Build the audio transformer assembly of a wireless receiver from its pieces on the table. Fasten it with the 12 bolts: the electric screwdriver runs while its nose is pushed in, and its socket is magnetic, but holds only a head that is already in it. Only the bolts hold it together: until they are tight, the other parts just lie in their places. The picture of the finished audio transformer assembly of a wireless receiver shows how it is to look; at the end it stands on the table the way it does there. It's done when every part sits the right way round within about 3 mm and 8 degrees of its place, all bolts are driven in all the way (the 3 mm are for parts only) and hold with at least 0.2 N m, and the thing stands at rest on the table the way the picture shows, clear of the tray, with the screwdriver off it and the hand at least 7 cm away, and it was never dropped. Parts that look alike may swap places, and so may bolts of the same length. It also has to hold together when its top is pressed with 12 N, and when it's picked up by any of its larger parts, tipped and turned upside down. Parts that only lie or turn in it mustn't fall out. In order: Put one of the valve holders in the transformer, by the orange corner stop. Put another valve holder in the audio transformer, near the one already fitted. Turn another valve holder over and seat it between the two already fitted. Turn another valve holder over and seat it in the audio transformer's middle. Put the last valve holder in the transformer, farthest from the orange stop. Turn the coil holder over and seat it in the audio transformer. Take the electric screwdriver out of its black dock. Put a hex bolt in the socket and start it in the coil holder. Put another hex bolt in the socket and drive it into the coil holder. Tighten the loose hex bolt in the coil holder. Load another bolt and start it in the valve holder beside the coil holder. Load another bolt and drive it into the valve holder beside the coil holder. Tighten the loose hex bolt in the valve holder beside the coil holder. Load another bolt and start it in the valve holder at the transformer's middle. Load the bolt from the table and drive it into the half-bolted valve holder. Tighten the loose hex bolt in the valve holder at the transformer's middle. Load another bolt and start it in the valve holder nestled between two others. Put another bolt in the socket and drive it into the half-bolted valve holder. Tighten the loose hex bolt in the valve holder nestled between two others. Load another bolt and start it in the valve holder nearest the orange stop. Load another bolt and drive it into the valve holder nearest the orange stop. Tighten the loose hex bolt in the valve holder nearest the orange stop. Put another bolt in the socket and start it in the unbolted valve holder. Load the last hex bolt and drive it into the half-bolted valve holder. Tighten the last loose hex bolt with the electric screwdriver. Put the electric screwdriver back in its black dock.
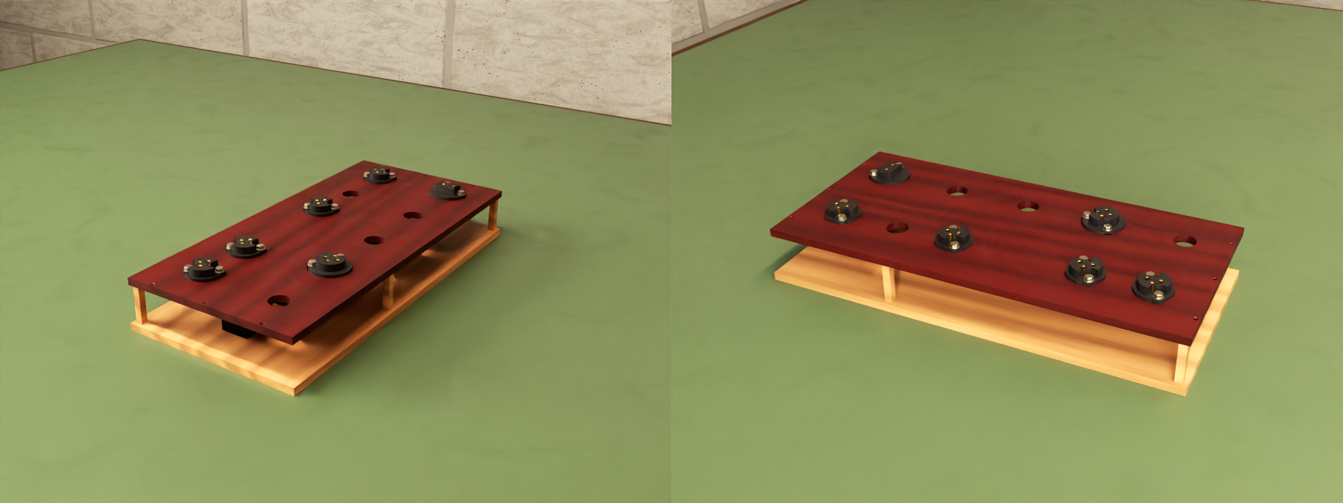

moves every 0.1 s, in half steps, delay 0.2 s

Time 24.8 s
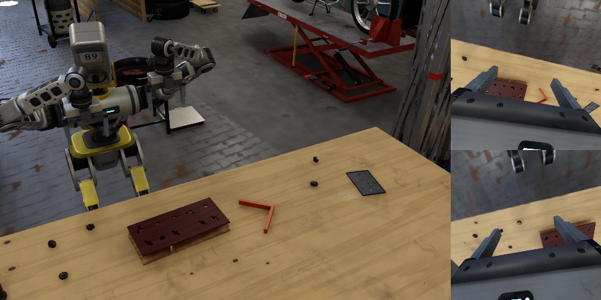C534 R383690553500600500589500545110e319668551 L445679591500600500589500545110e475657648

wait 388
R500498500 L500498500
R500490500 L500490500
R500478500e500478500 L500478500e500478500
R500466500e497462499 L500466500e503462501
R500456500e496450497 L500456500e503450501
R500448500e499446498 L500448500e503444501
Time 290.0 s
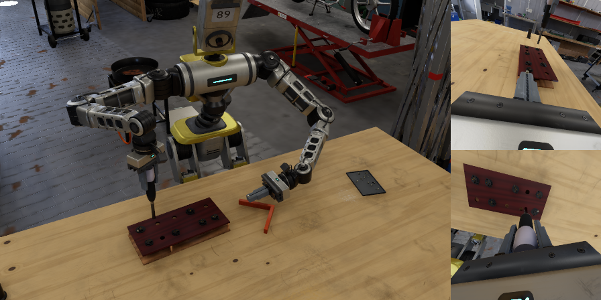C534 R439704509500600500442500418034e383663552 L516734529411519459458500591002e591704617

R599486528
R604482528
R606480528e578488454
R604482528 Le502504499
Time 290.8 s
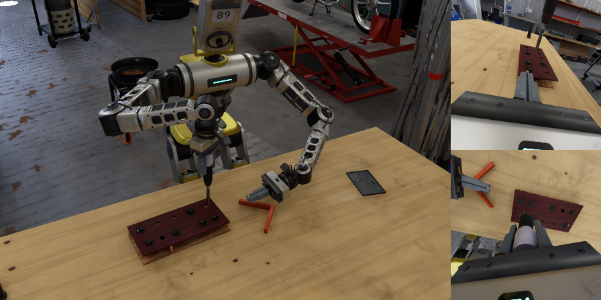C534 R486698522500600500442500418034e414660533 L516734529411519459458500591002e591705617

R593486525
R582488521
R566494516
R547494510
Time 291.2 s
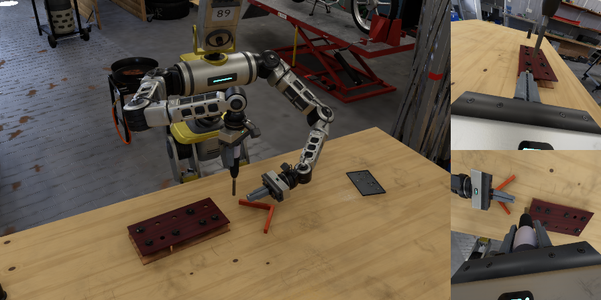C534 R506694528500600500442500418034e434654529 L516734529411519459458500591002e590704617

R528498506
R513500504
hold
hold
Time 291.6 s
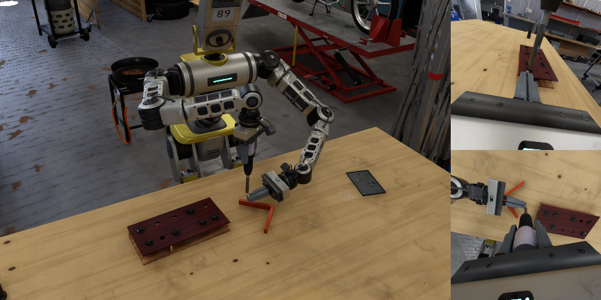C534 R516694530500600500442500418034e444653529 L516734529411519459458500591002e590704617

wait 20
L498498501
L496494502
L496492502
L499488503
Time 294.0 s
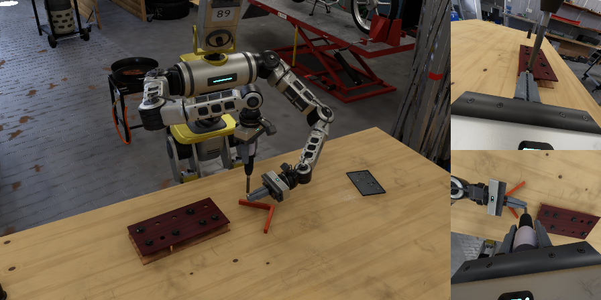C534 R516694530500600500442500418034e445653529 L516734529411519459458500591002e590704617

L499486503
L499486503
L500486500
L499484498
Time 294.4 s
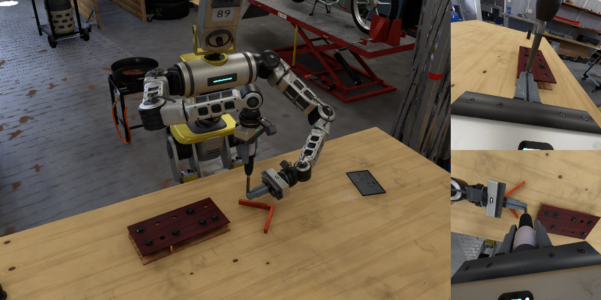C534 R516694530500600500442500418034e445653529 L516731530411519459458500591002e592703617

R500502500 L499484498
hold
hold
L500496500
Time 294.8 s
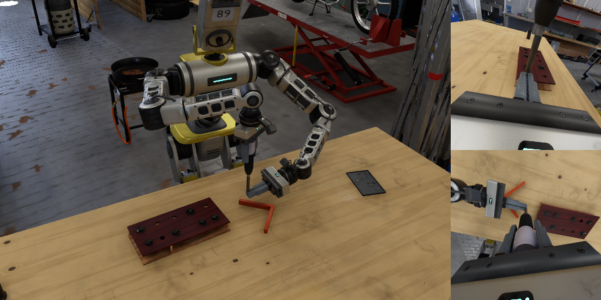C534 R516693530500600500442500418034e445653530 L516730530411520459458500591002e593701617

L500502500
L500506500
hold
hold
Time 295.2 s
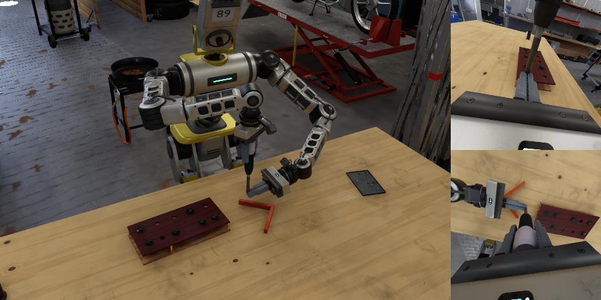C534 R516693530500600500442500418034e445653530 L516730530411520459458500591001e592702617

hold
hold
hold
L500500500
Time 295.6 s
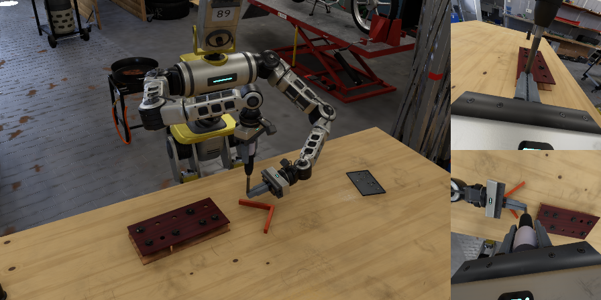C534 R516694530500600500442500418034e445653530 L516730530411519459458500591001e592702617

hold
hold
hold
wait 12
L500500500500500500516
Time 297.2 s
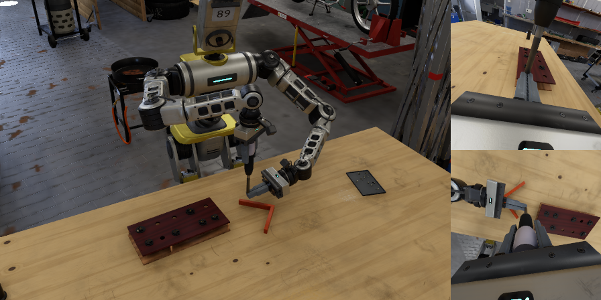C534 R516694530500600500442500418034e445653530 L516730530411519459458500591001e592702617

hold
hold
L502502504
L506500504
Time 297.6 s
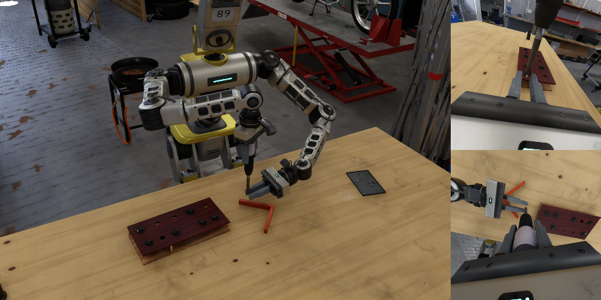C534 R516694530500600500442500418034e445653529 L516730530411519459458500591017e592702617

L518500509
R498498501 L533500517502500499500
R490500498 L552502528507500496500
R478500496 L569506535512498492491
